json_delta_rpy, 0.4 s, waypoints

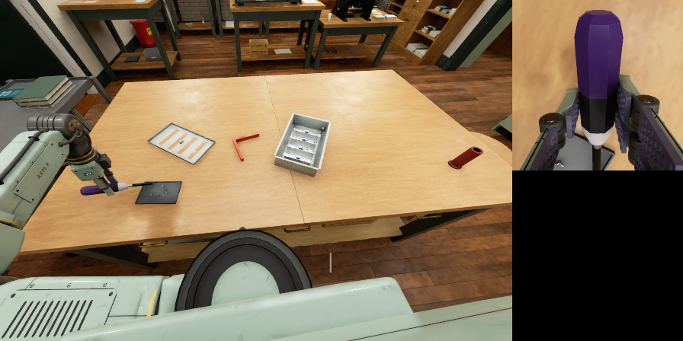R 598 454 827, -6 16 -99, 94 33 0, 30. Base. Head -8 54. Camera 229 -10 1340, 58 -8 -81, -14 -99 0

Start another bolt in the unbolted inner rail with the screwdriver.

{"arm": {"position": {"x": 9.3, "y": -11.9, "z": 1.3}, "rotation": {"roll": -0.1, "pitch": -0.5, "yaw": -5.2}, "grip": 0.00}, "base": {"forward": 0.1, "left": 0.2, "turn_left": 0.0}}
